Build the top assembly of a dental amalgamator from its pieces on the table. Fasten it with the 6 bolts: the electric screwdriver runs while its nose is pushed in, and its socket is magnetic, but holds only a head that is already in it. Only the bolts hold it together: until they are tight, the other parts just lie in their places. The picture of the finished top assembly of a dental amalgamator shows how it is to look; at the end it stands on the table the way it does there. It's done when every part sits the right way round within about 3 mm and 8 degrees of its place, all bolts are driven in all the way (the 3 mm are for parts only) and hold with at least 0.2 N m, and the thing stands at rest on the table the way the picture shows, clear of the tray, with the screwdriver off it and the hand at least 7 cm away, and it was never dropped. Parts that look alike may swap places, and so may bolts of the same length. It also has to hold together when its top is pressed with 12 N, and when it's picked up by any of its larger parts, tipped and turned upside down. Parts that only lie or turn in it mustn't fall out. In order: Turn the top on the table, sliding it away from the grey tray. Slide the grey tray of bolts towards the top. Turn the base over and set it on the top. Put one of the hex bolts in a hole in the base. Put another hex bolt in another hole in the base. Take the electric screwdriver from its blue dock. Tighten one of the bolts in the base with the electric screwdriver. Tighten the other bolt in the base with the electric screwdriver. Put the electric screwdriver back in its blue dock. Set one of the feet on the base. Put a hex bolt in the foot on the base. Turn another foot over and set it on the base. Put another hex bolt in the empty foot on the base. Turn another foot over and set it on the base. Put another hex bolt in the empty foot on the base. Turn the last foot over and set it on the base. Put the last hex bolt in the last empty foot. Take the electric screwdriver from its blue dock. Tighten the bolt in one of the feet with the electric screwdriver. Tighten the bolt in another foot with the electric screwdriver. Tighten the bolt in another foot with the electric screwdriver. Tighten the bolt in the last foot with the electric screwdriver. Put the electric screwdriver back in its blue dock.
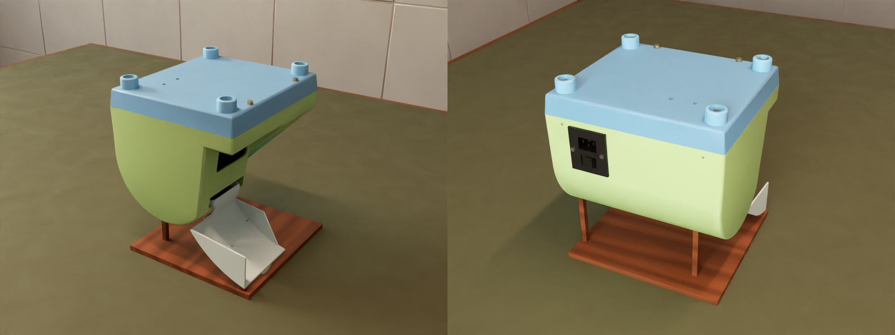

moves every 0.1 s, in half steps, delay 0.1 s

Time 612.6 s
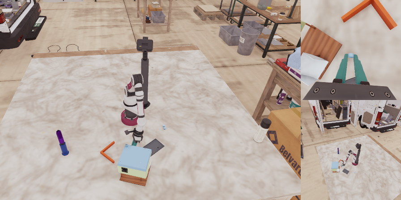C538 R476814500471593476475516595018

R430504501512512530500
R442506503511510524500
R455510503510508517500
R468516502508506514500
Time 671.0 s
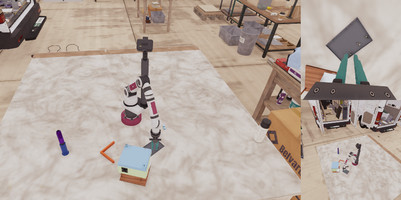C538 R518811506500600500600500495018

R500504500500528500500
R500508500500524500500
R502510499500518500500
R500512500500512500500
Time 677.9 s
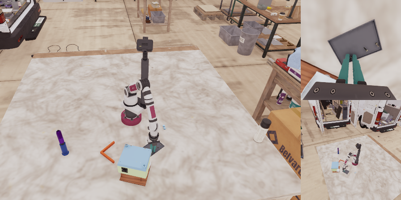C538 R515818505500600500597500525009

R497500499500490500500
R497500499500492500500
R499500498500494500500
R500500500500494500500
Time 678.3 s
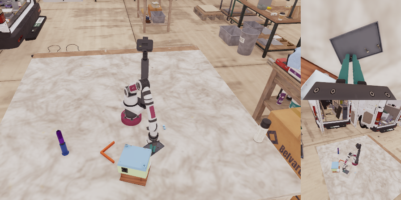C538 R515818505500600500595500532009

R500500500
R500500500500498500500
R500496500
R498488501
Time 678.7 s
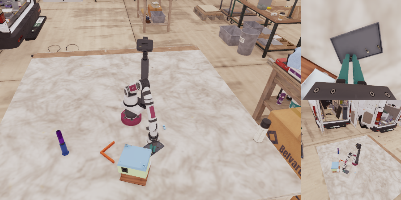C538 R515818505500600500594500534009

R499482503
R497482503
R497488503
hold
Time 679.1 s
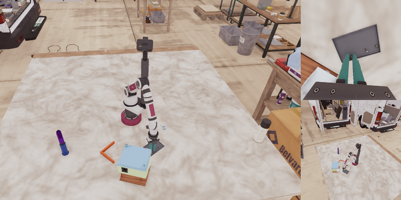C538 R514815506500600500594500534009

hold
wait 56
R501498502500504500500
R503496501500510500505
R502498499500516500500
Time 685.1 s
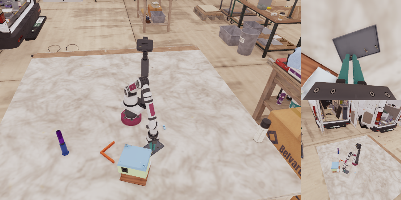C538 R514814506500600500594500533009

R502500499500522500504
R503500501500524500500
R503498501500522500500
R503498501500518500500
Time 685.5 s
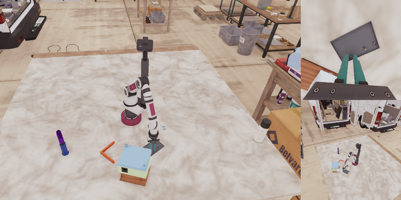C538 R515814506500600500598500519013

R503498501500514500500
R503500501500510500500
R500504500500506500500
R500504500
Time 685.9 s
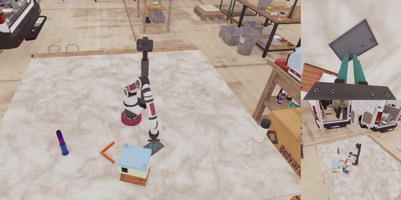C538 R515814506499600500600501508013

hold
hold
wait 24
R500504500500502500503
R500512500500506500500
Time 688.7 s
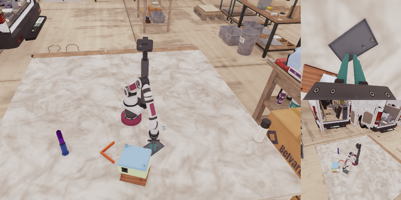C538 R515814506499600500600501506013

R500520500500506500494
R500520500500504500500
R500518500500504500500
R498512501
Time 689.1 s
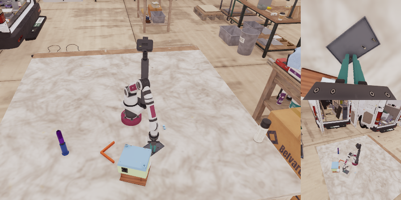C538 R515818506499600500600501503010

R498508501
hold
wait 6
R500502500500500500490
hold
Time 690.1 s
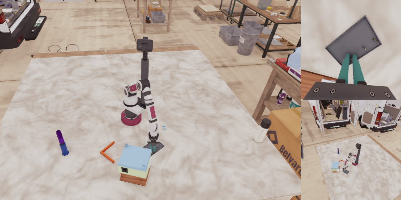C538 R515819506499600500600501502010

hold
hold
hold
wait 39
R500488500500498500500
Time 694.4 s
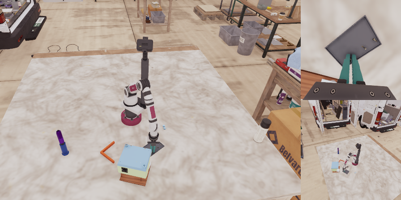C538 R515819506500600500600500502006

R502470499501494502500
R502460495503486505500
R501462488505476511500
R501466484505470515500
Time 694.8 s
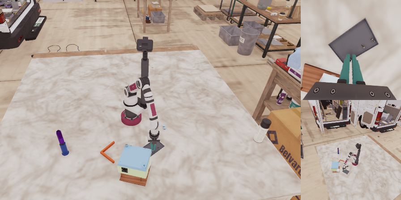C538 R515813506497600501600503509006

R500472480506468517500
R500474476506466517500
R501474473505466515500
R500474471503466516500
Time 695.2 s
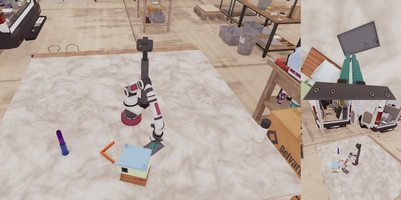C538 R515807501484599503593514534006

R501474469503466516500
R504474470503466516500
R507472468500466515500
R506470466500466515500
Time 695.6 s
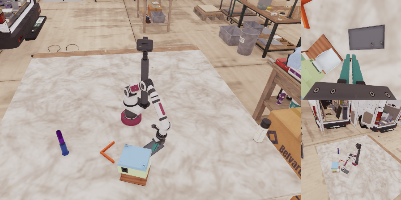C538 R516801494473596500579522557006

R507468468503466516500
R510464469505466515500
R508464470506466517500
R508462470507468519500
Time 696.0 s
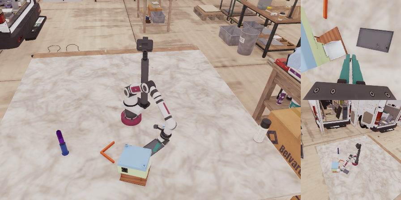C538 R518793487463593495559528575006

R508458470507470521500
R506456469506470522500
R505454467506468522500
R504454461506468522500
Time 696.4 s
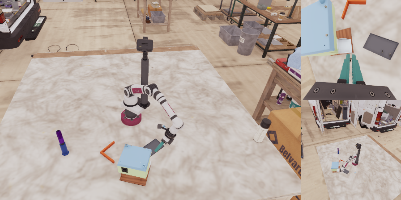C538 R519784481451587490536531588006

R501454453503468521500
R496458449499468522500
R491460447499470522500
R486464445498470525500
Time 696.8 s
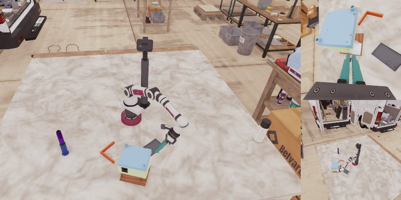C538 R519774471442579480509532594006

R479468444497472528500
R473470446498474529500
R470470450499476531500
R469470452500478533500
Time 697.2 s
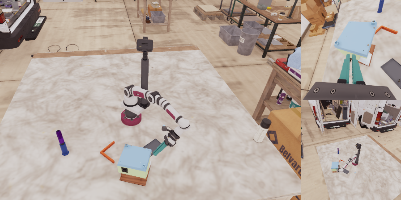C538 R514767459433566467484531594006

R468474455500480533500
R469476457501482535500
R472476462501484535500
R473478464501484537500
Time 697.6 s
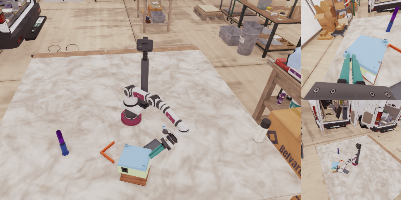C538 R508761450423549458465523591006

R473480466503486536500
R478484471502488534500
R483488473503490531500
R487494477504490529500
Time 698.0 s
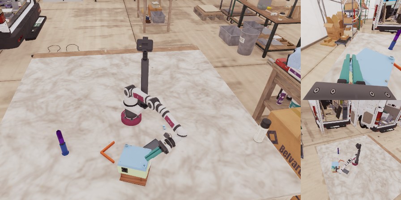C538 R502757443418529451452510587006

R492500482502492523500
R495508489500494515500
R497514495502496508500
R499512498502498504500
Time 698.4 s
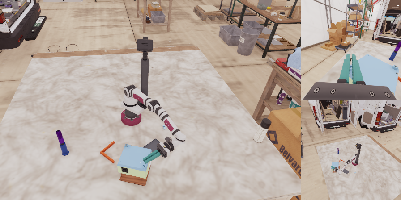C538 R501758440417518447446501584006

R499506498501500502500
R500502500
hold
hold
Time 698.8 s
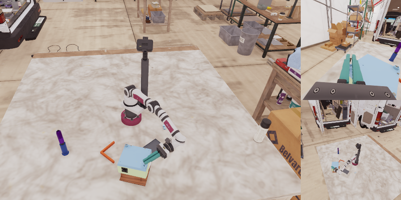C538 R501759440417517447446499584006

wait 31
R500502500
R499510503
R498516505
R499520503
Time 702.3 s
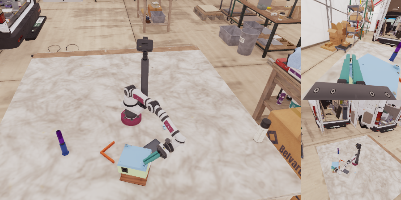C538 R500760440417517447446499584006

R500522500
R500516500
R500508500
R500506500
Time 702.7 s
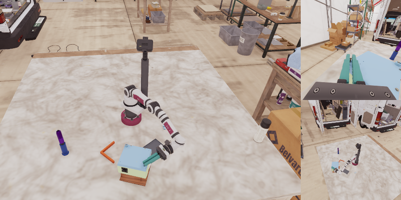C538 R500764440417517447446499584006

R498506501
R498504501
R500504500
hold
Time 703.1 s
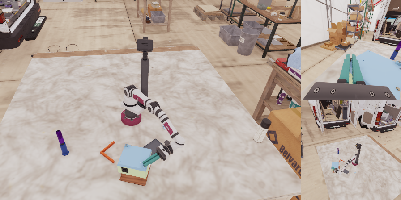C538 R500765440417517447446499584006

hold
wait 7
R500502500
R500504500
R500506500
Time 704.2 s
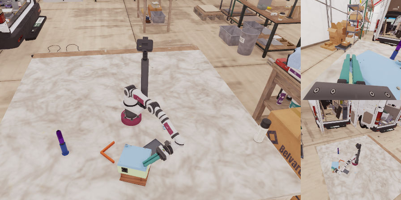C538 R500766440417517447446499584006

hold
hold
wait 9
R498500501
R498500501500500500514
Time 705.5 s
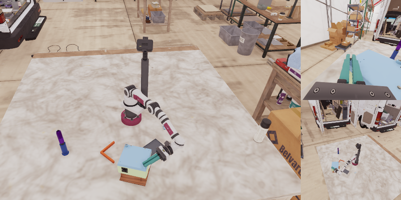C538 R500766440417517447446499584006

R500500500500500500507
R500500500
hold
hold
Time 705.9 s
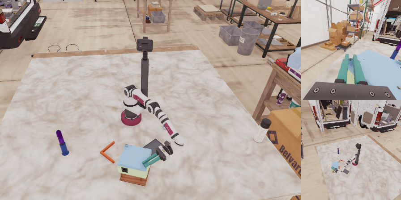C538 R500766440417517447446499584019

hold
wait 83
R502496499
R504478498501498497500
R512466497500494496500
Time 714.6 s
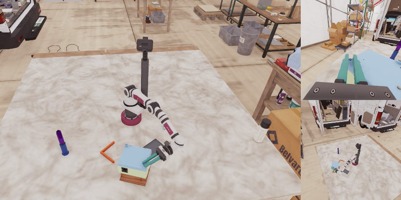C538 R500766440417517447446499584013

R531474497503484492500
R548492495505474487500
R556510498507470481500
R557526505507470477500
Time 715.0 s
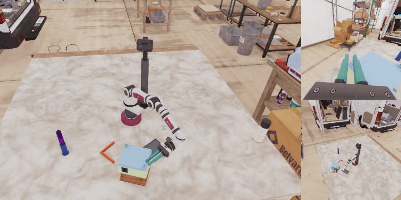C538 R506761440425523438437501578013

R553540511506470475500
R544548515508472474504
R535558524511472475500
R527566530511472475500
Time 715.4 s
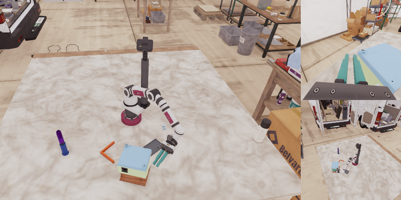C538 R517769441445537425423510562013

R517572536513474476500
R510576542518476476500
R509576544520478477500
R511574548522478477504
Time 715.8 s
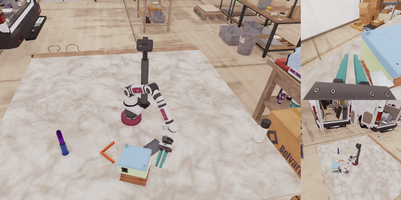C538 R522784449468552421414519547017

R513564553525480478500
R519554560527482477500
R524546562529484476500
R527540564529484478504
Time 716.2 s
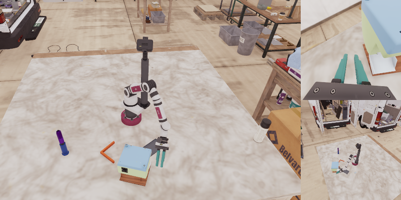C538 R525798461490568428412527538021

R532532565529486478500
R533526566529486478500
R534520568529486478500
R533516566528486480503
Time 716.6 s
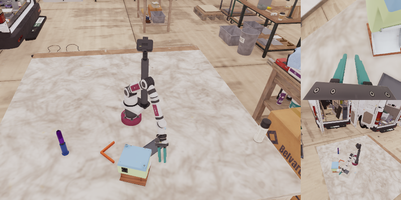C538 R532806475509582443413534535025

R526510552522490486500
R517506536516494491500
R513506529512494492500
R514504526512494492500
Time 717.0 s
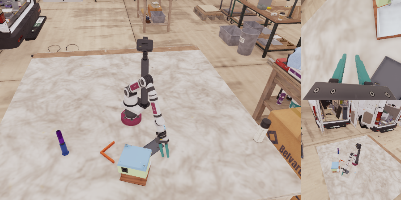C538 R537808487522588458414538535028

R515502528512494492500
R520506548520492491505
R528512571529490487504
R529514583534488489500
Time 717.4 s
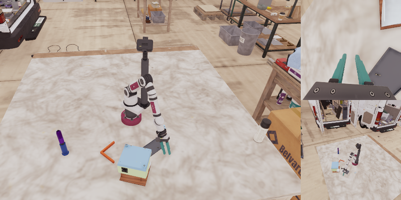C538 R541809495530590468415540535032

R527514589535488490500
R525510592535488490500
R522504591538488491504
R517500589539488493500
